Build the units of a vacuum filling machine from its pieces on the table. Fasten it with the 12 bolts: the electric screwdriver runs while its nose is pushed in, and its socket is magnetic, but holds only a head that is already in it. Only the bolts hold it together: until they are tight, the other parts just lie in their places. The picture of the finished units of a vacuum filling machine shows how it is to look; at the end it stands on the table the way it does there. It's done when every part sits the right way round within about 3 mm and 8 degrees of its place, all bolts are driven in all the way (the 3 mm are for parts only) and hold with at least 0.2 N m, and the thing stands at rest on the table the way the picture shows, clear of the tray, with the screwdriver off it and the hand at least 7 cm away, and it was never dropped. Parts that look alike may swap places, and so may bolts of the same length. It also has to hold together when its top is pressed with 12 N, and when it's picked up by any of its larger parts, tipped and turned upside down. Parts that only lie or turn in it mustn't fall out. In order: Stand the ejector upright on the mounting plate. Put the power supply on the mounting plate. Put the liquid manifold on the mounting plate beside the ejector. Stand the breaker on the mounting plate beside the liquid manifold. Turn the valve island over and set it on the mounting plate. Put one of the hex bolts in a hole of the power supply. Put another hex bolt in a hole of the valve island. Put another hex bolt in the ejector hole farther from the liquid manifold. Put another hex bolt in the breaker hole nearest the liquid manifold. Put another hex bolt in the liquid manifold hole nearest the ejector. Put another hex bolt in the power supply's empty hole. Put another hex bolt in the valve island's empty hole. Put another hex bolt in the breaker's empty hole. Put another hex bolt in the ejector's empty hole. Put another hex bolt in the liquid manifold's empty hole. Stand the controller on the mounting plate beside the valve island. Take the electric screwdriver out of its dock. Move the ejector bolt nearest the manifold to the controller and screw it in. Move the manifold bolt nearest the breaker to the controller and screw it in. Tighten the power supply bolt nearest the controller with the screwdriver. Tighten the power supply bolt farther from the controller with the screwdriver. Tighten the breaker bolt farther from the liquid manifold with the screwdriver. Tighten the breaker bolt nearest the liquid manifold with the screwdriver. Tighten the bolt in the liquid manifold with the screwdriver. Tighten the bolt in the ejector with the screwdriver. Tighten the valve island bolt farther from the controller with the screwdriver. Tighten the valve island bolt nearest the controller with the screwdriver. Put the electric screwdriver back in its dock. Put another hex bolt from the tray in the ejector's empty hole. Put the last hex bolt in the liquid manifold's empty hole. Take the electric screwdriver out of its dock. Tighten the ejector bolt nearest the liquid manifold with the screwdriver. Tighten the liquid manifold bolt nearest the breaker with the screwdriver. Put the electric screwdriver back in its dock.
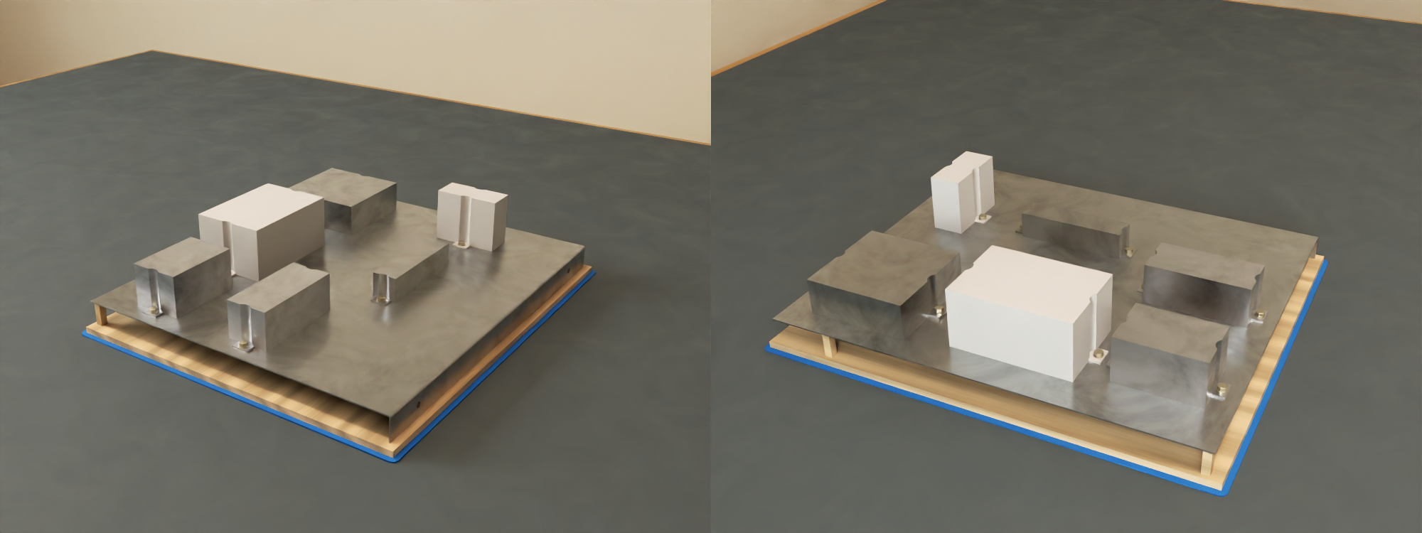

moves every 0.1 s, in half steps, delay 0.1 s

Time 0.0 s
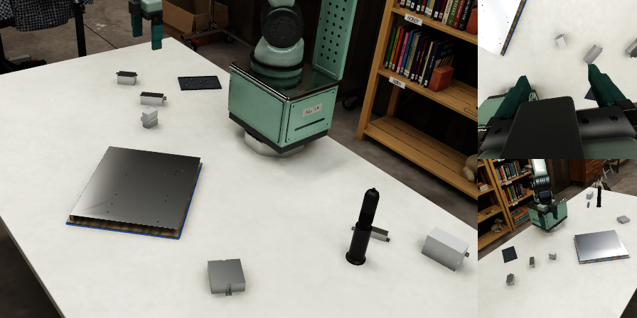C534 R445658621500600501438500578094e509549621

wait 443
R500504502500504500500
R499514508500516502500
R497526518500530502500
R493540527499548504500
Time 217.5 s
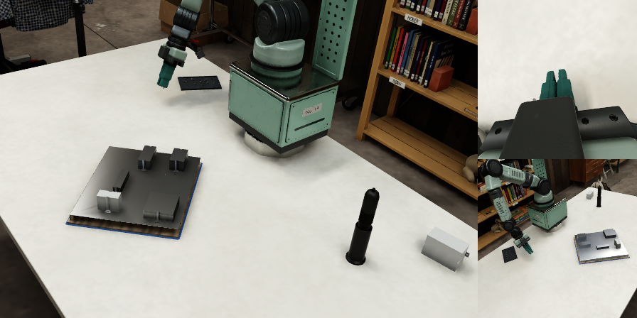C534 R450712657475591466453519586006e493582680

R480494428511516461500e396464348
R483492424511520461500e413476345
R484492418513526460500e430488344
R488492407514536456500
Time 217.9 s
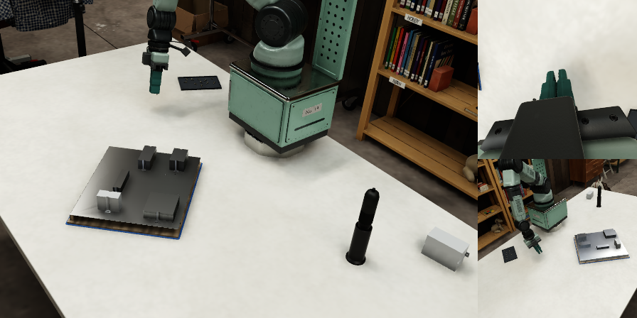C534 R446710641499597476473523593006e474577647

R493494399512546455500e454510344
R498494396513550458500
R502492393515556462500
R506494395513560470500
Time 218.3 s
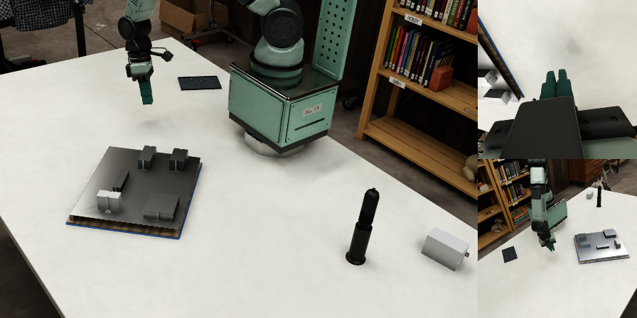C534 R445708619521596482515515598006e466580616

R510496396514562476500
R514496397517564483500
R520498398518564487500
R526498397518564491500
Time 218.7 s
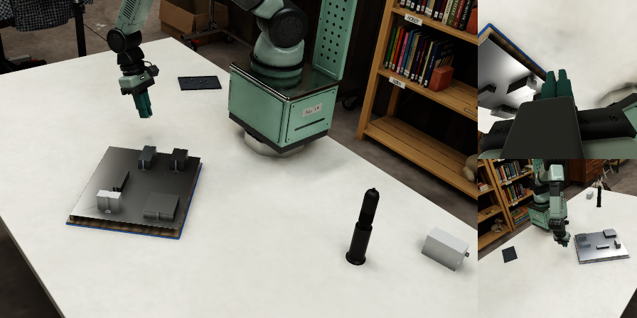C534 R447708597526595482560499580006e470580596

R531498402516564493500
R535500405515562496500
R537502405514560500500
R541504406514556502500
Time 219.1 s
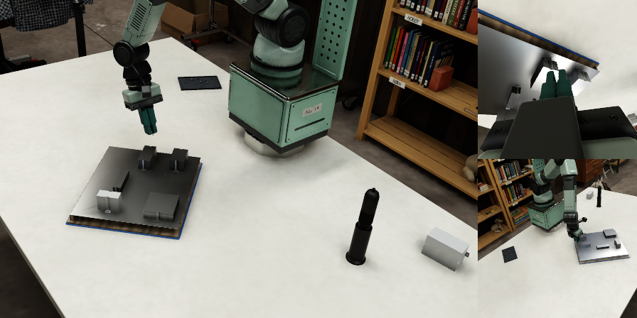C534 R454708575520596482589489544006e479579580

R541506406511550504500
R537506405509544506500
R531508406505538507500
R530510400503532509500
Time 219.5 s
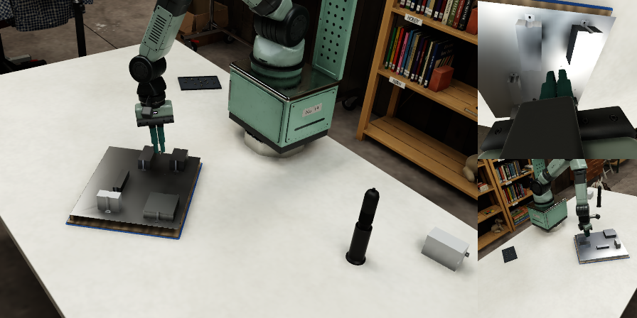C534 R462709554511598484599491510006e492578567

R527512405502528511500
R527512403500526512500
R522520419500520510500
R514534442501514506500
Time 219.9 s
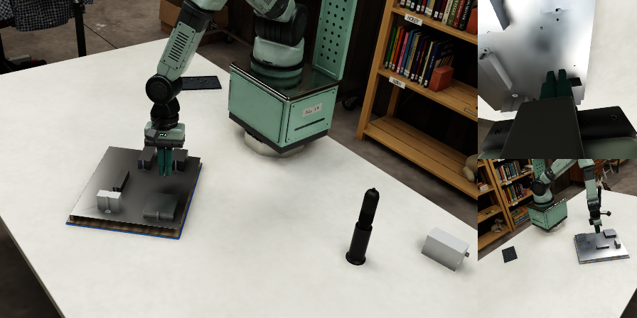C534 R468713534500599484600499491006e503582555

R508540465499508504500
R503538482
R499528492
hold
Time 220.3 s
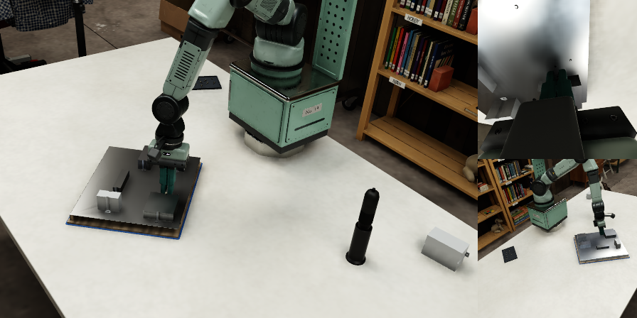C534 R469720529498599484599500488006e502588551

hold
hold
R500500500
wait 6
R498502498
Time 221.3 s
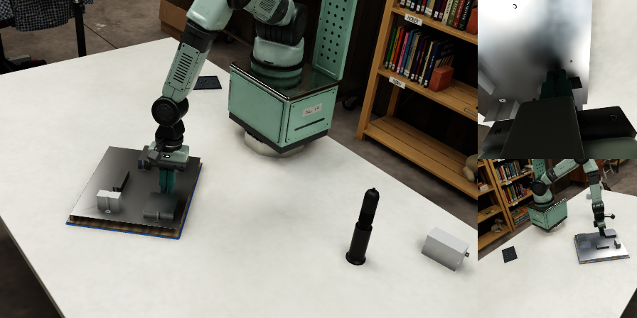C534 R469721529498599484599500488006e501588551

R499506496
R499506496
R498504498
R498504500
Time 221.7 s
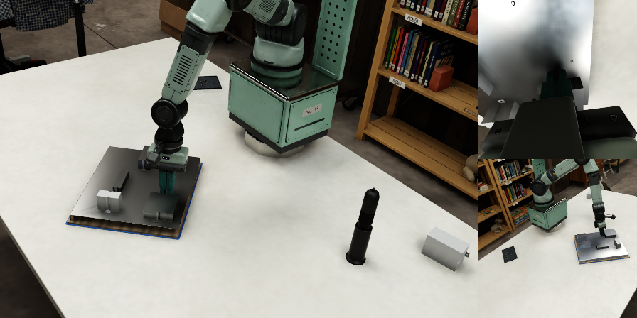C534 R468722528498599484599500488006e501590551

R500502500
hold
R500500500500500498500
R500500500
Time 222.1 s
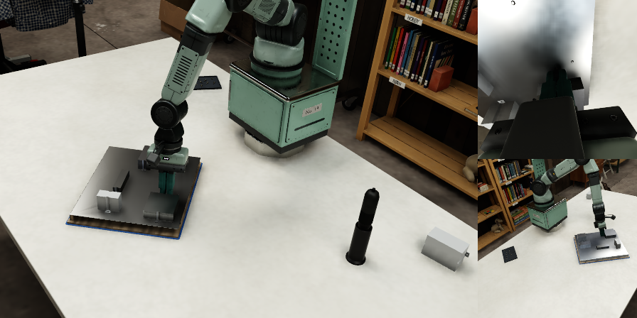C534 R468722528498599484599500488006e501590551

hold
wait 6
R500502500
hold
R500502500
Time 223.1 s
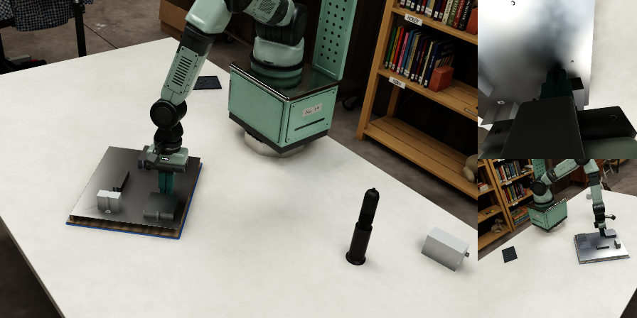C534 R468722528499599484599500488006e501590550

R500502500
R500502500
R500502500
R500502500
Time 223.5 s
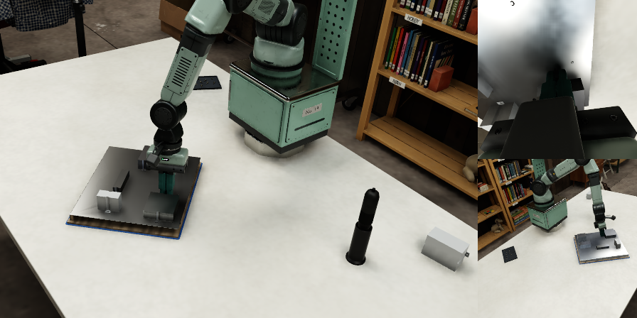C534 R468723528499599484599500488006e500590550

R500504500
hold
R500502500
R500502500
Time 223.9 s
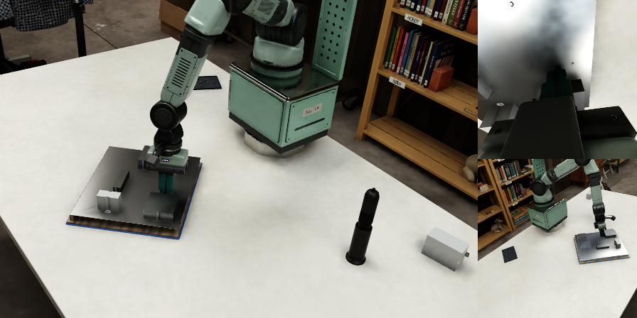C534 R468723528498599484599500488006e500591550

hold
R500502500
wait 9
Re482496513
hold
hold
hold
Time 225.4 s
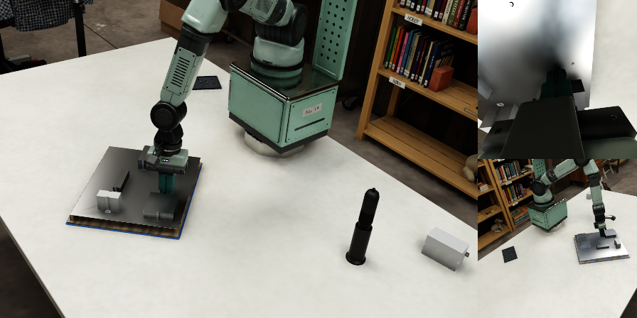C534 R468723528498599484599500488006e498590552

R500502500500500500504
hold
hold
hold
hold
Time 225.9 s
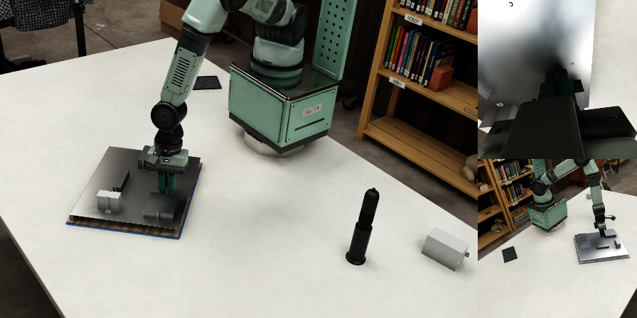C534 R468723528498599484599500488010e498590552

hold
hold
hold
hold
hold
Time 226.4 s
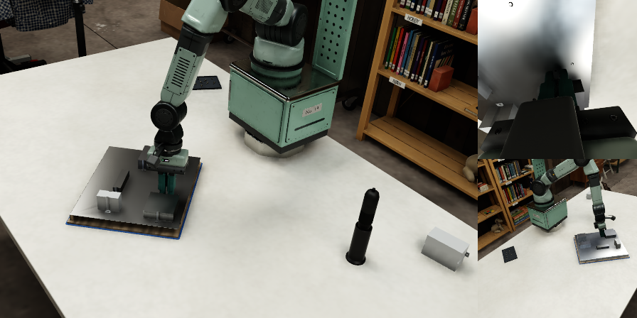C534 R468723528498599484599500488010e498590552

hold
hold
hold
hold
hold
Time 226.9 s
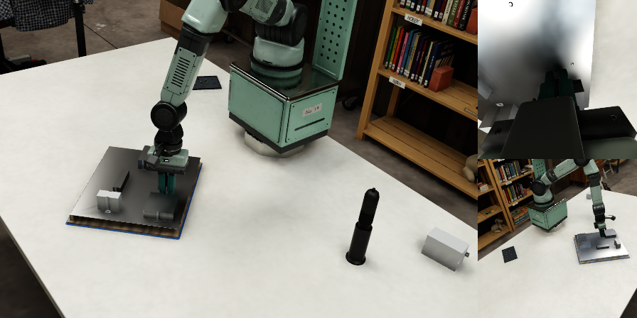C534 R468723528499599484599500488010e498590552

hold
hold
hold
hold
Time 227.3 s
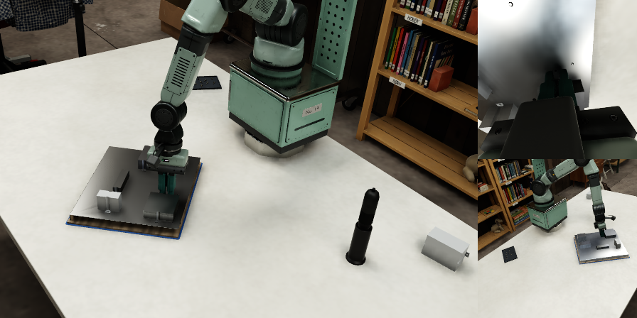C534 R468723528499599484599500488010e498590552

hold
hold
hold
hold
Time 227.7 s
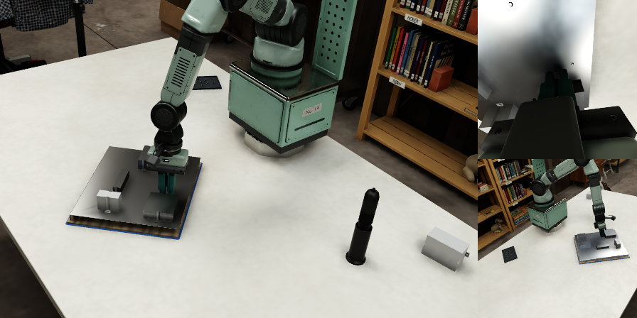C534 R468723528499599484599500488010e498590552

hold
hold
hold
hold
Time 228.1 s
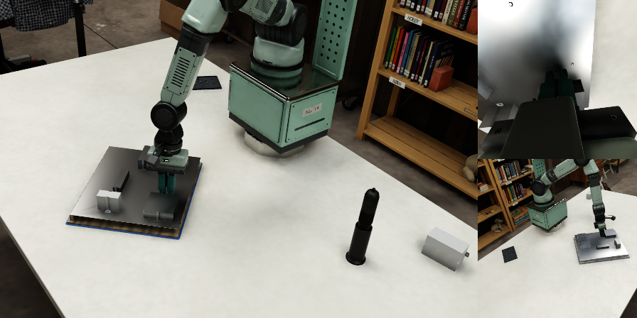C534 R468723528499599484599500488010e498590552

hold
hold
hold
hold
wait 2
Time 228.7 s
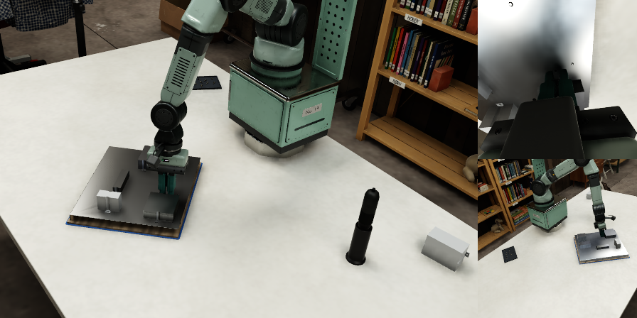C534 R468723528499599484599500488010e498590552

hold
hold
hold
hold
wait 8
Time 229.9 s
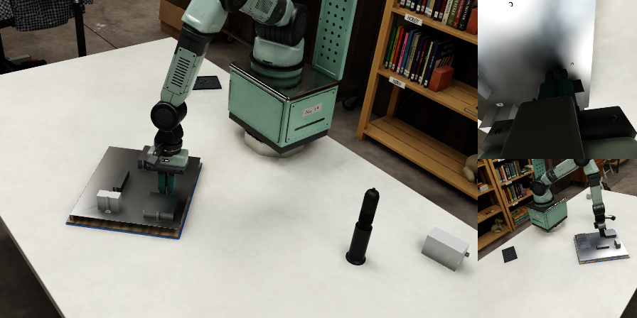C534 R468723528499599484599500488010e498590552

hold
hold
hold
hold
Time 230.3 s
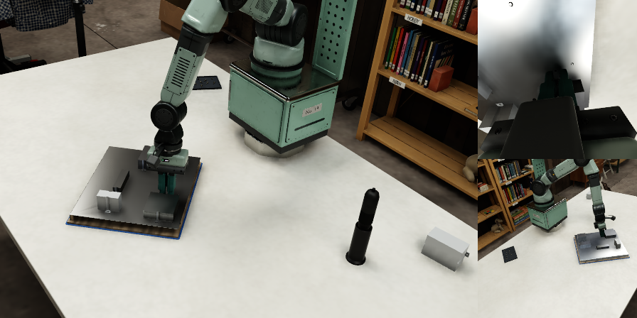C534 R468723528499599484599500488010e498590552

hold
hold
hold
hold
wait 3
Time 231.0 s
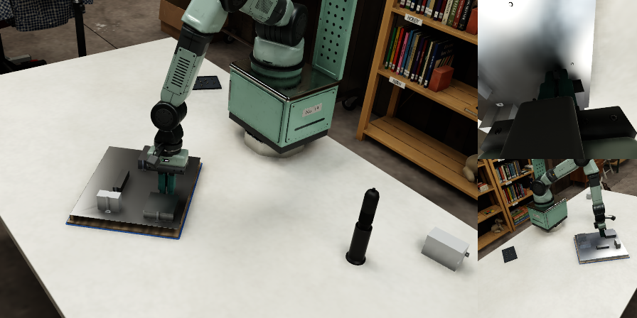C534 R468723528499599484599500488010e498590552

hold
R498496502
R499484506
R501468508
R500454510
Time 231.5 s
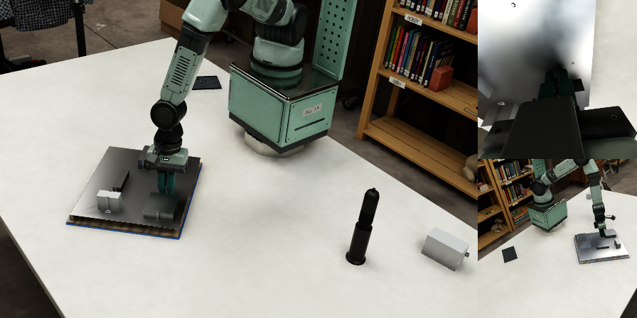C534 R468721529498599484599500488010e499587553

R495450528504496501500
R488458557508490499500
R480470580512484500500
R471482596514480500500
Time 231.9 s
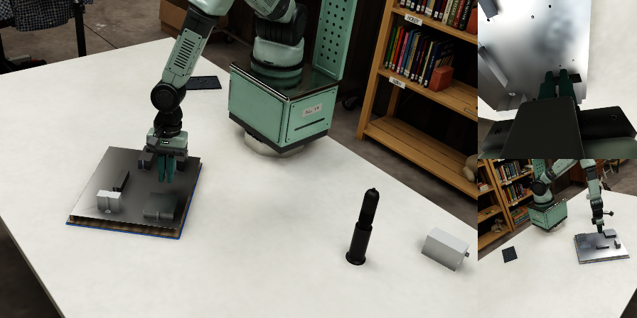C534 R466711538499599488600500493010e502580557

R468492600516478501500
R466492602516476501500
R464492603518474501500
R462492603518474501500
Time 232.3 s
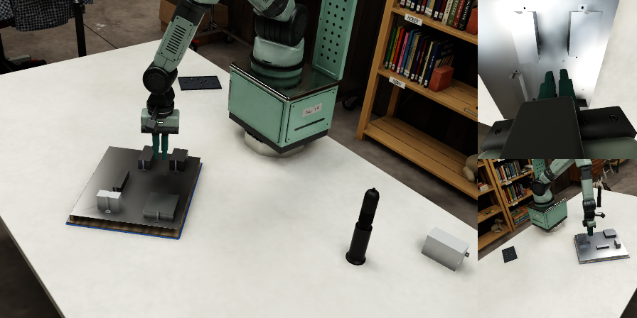C534 R460709560499600499599501510010e497578563

R460494601518474503500
R456494600519474505500
R457496598519474505500
R458496602519472505500
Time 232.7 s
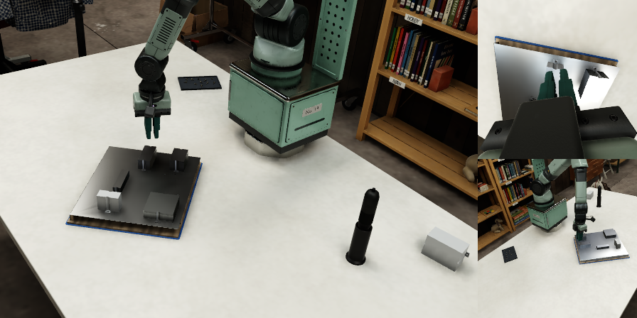C534 R451707582496599512595500530010e491578567

R464498601519472507500
R470498600519472509500
R474498605516472511500
R478498606516472511500
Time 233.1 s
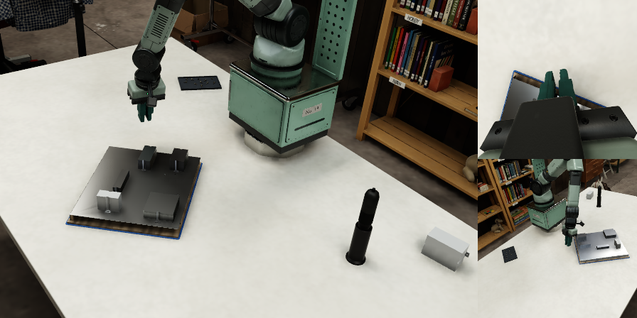C534 R444707604486596524587500550010e484578575

R484498605516472511500
R490498602516474511500
R496498607516474513500
R500498606514472515500
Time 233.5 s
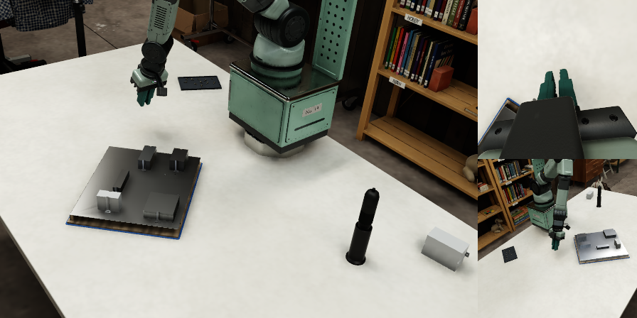C534 R441707627473591531575500567010e475577591

R509500603512472514500
R514502604514472515500
R520504597511472516500
R528504598511472516500
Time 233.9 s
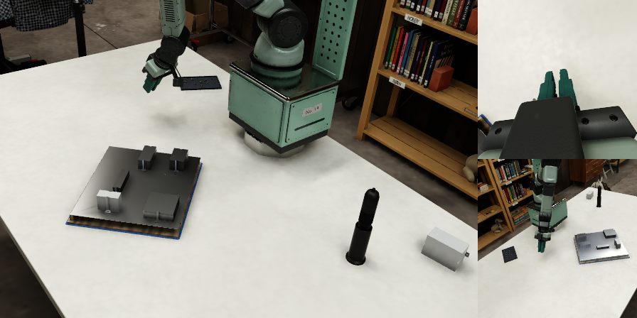C534 R443707649457585531559500581010e467580612

R532504595509472516500
R535506591507472516500e471552609
R540506588507472517500
R545506589507472519500
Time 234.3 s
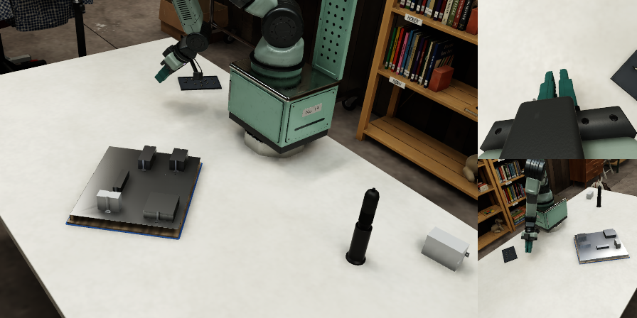C534 R451708670441577526540500592010e461590636

R546508585507474519500
R548510583505474519500
R549510582503474519500
R552510584503472519500
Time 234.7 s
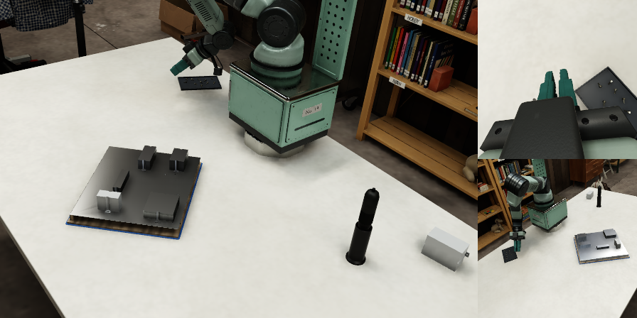C534 R461710688427566515521501598010e464605664

R545520571504476515500e537570594
R532534552502482511500
R511538530501490508500
R499536516
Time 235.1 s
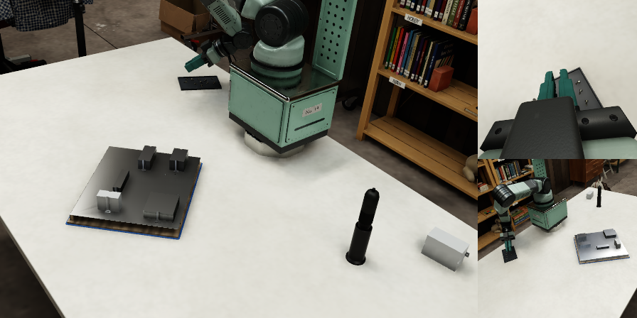C534 R470715702419558504505500600010e471619680

R495526505
R496512499
hold
hold
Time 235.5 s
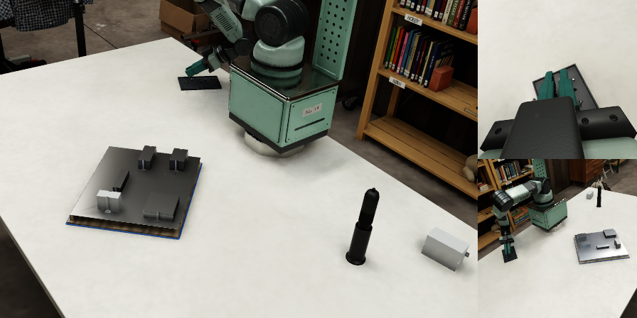C534 R469720703418557503505500600010e471622681

hold
hold
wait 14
R498504502
R489516502
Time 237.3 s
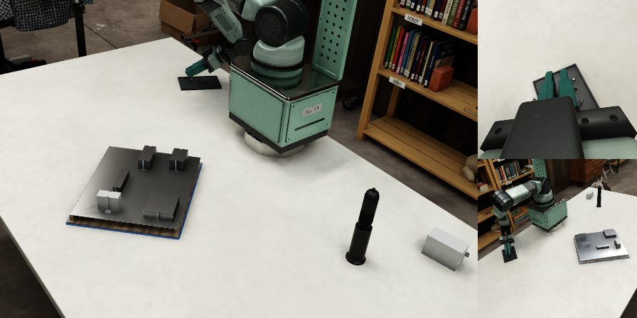C534 R469720703418557504505500600010e471622681

R484524501
R484524499
R490520500
R496516499
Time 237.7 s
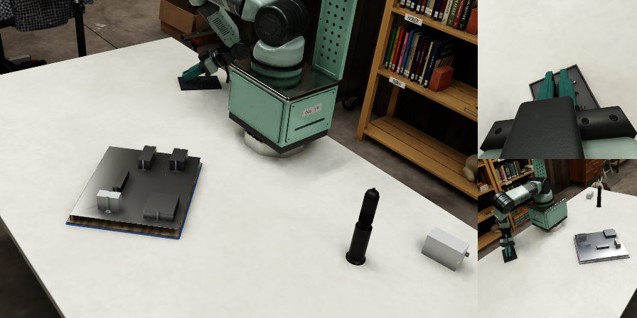C534 R466725703418557504505500600010e470625681

R498512500
hold
hold
hold
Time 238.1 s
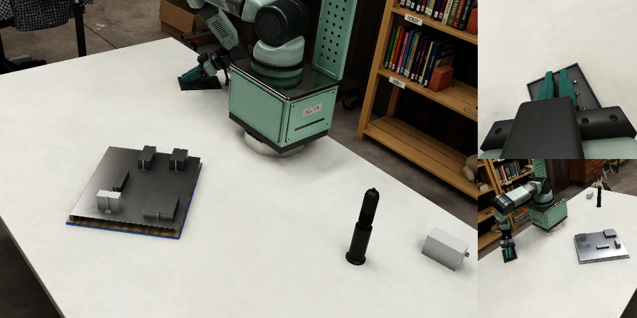C534 R466726703418557504505500600010e470627681

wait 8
R500500500500500500497
R500500500500500500507
hold
R500500500500500500497
hold
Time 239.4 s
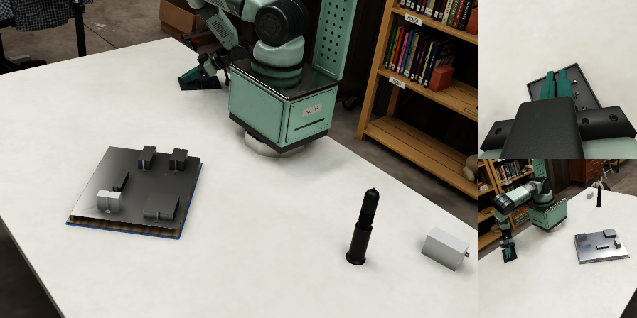C534 R466726703418557504505500600007e470627681

hold
R500500500500500500507
hold
hold
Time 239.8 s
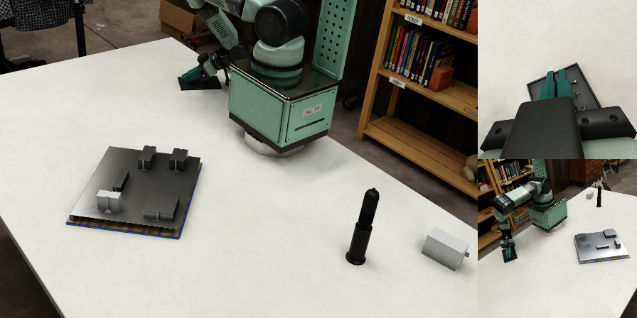C534 R466726703418557504505500600006e470627681

hold
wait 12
R500492500500500500504
R500476500
R495464491498504498500
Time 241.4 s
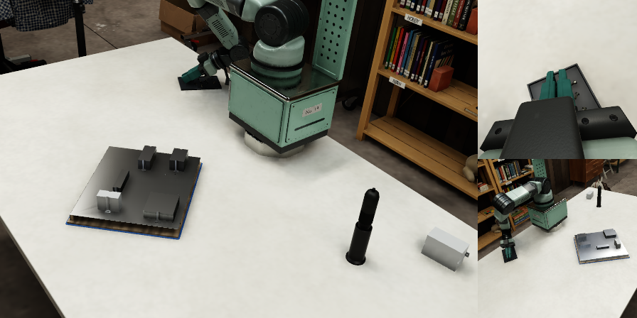C534 R466724703418558504505500600006e470624680

R488460474497510493500
R476466453498518487500
R465482431497526481500
R462494416494530477500e454436389
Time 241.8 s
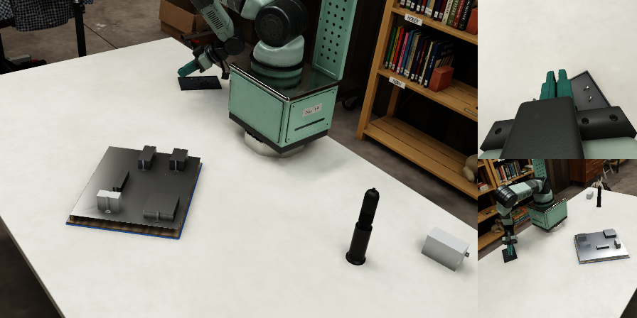C534 R461718693425565513518501598006e464611668

R461498410492534476500
R463496406492534476500
R470496405492534476500
R476496403490534476500
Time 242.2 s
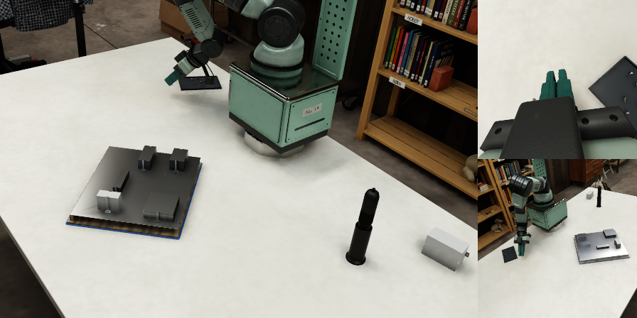C534 R453717674442578525542502591006e458597641

R481496401488536478500
R485496400486536477500
R491496401483536479500
R498494396483536479500
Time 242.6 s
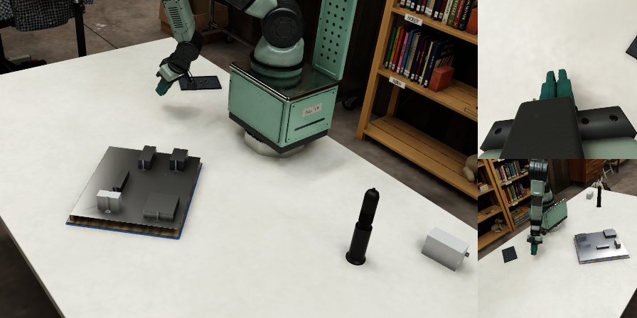C534 R449716652463588529565502576006e462585618

R502494395481536480500
R510494394479536482500
R518494394477536482500
R525494393476538484500
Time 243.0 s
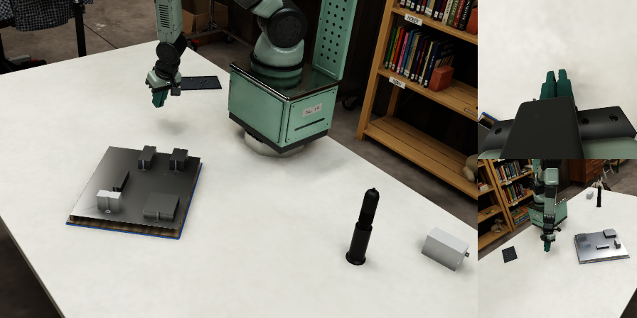C534 R451715629483596523583501555006e470578602

R533494394474540485500
R538494397474538487500
R543494402473538491500
R549494403471540493500
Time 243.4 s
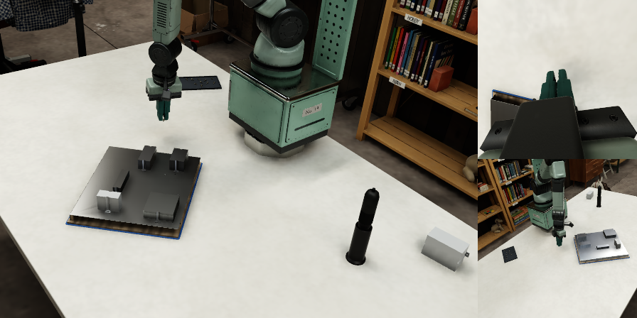C534 R459713606497600507596501528006e474574599

R555492404468542495500
R556494408468540495500
R555496414470540497500
R544508433476532498500
